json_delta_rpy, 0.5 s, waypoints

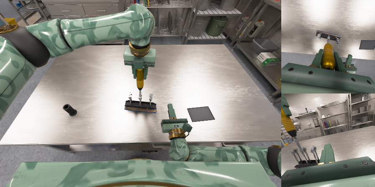R 378 -146 945, 100 5 0, 5 -100 0, 0. L 456 2 1083, 0 0 -100, -11 -99 0, 33. Base. Head 0 55. Camera 116 0 1433, 57 0 -82, 0 -100 0

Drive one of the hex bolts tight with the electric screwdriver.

{"right": {"position": {"x": 0.3, "y": 0.1, "z": 0.0}}, "left": {"position": {"x": 0.5, "y": -0.6, "z": -4.2}, "rotation": {"roll": 0.2, "pitch": -0.1, "yaw": 0.0}, "grip": 0.22}}
